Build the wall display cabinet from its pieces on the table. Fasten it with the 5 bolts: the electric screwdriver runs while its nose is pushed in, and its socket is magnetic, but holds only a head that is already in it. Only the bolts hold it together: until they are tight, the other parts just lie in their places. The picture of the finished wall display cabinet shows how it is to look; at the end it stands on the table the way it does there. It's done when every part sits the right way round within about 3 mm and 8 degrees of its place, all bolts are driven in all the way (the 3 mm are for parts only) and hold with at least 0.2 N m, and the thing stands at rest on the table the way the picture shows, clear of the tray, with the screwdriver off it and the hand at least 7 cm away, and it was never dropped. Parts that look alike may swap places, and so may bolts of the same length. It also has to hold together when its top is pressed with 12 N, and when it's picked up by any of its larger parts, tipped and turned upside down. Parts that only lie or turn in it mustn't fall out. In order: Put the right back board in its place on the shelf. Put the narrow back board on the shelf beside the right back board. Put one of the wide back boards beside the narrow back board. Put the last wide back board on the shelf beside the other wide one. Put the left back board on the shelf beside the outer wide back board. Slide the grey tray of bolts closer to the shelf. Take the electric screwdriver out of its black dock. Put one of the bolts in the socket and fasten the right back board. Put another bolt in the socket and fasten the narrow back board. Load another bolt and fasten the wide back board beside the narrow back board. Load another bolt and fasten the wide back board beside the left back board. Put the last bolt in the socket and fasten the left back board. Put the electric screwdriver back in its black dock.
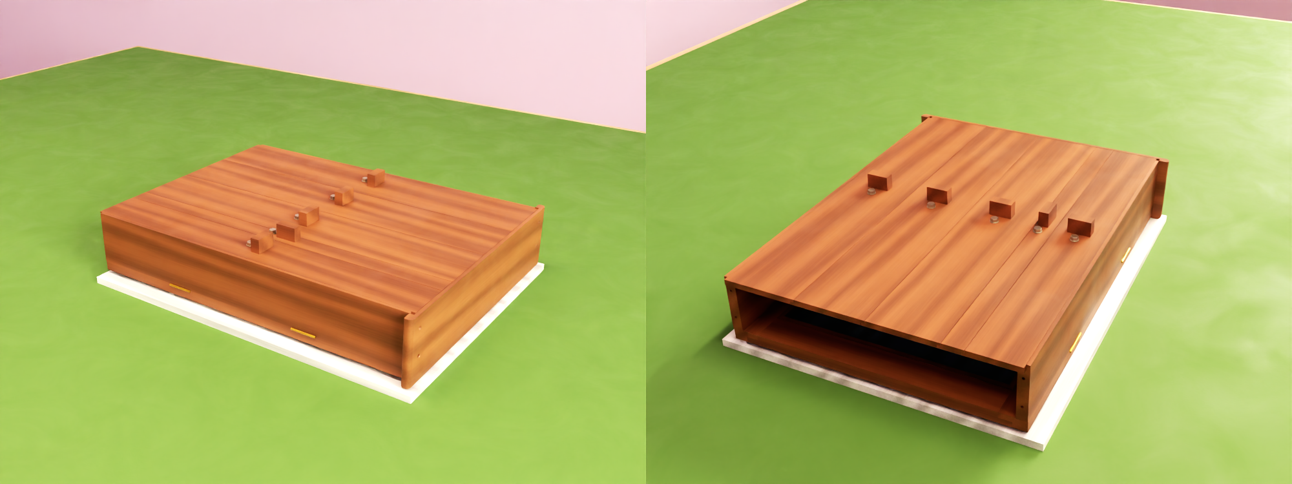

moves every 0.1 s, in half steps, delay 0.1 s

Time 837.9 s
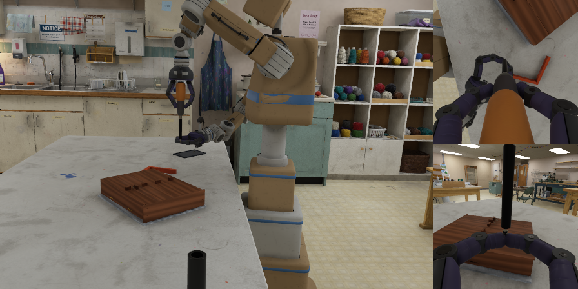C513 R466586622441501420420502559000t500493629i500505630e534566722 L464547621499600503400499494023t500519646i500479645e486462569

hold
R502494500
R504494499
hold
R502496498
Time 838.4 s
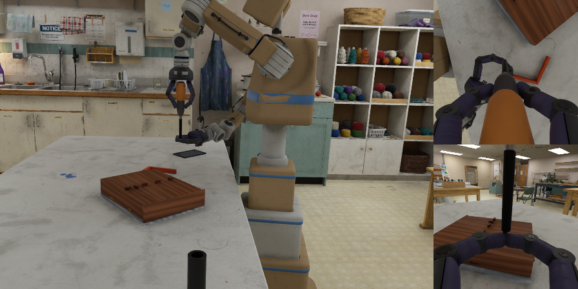C513 R466585622441501420420502559000t500493629i500505630e534566723 L464547621499600503400499494023t500519646i500479645e486462569

hold
hold
R502496500
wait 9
L504496499500502500500
L504496499500524500500
L502498500500556500500
L502498500500576500500
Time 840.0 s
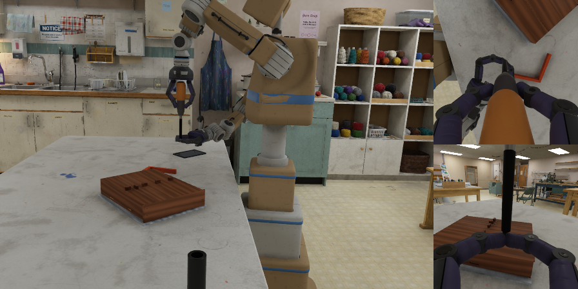C513 R466585622441501420420502559000t500493629i500505630e534566723 L464547621499600503400499505023t500519646i500479645e486461569

L502496500500582500500
L502494502500582500500e509486509
L502496500500582500500
L502496500500580500500
L502494500500580500500
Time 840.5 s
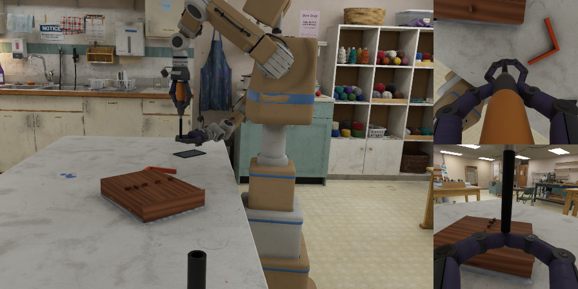C513 R466585622441501420420502559000t500493629i500505630e534566723 L465547622502600503430499572023t500519646i500479645e488458570

L502494498502582502500
L502496498502582502500e514486514
L502496500500580500500
L502496502500582500500
L502496502500580500500
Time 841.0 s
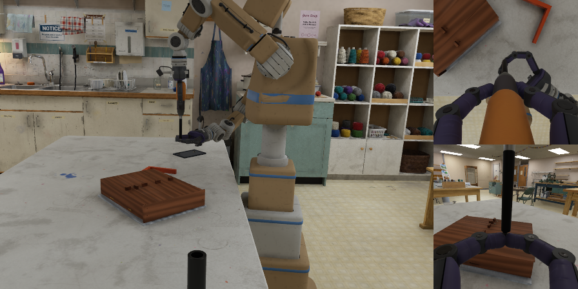C513 R466585622441501420420502559000t500493629i500505630e534566723 L466546621503600501498499600023t500519646i500479645e491455573

L502496500500578500500
L502496500500532500500
L504496499500466500500
L506496497500426502500
L504498497500416500500
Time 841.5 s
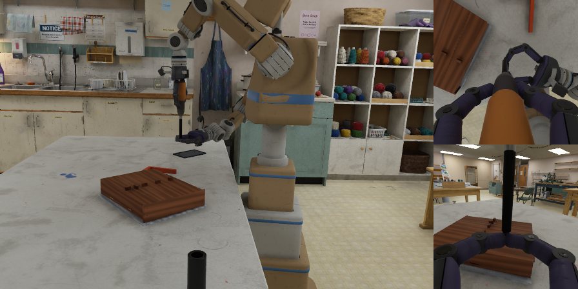C513 R466585622441501420420502559000t500493629i500505630e534566723 L466547622503600501518498598023t500519646i500480645e493454576

L502496498500440500500
L502498498500472500500
L502498500
hold
hold
